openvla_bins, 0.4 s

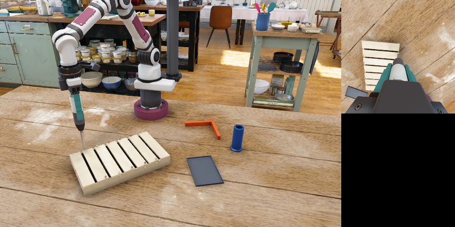R -315 1 895, 0 88 48, -51 -41 76, 35. Camera 1376, 0 -88 -47

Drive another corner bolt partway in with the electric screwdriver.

127 126 129 128 128 128 3
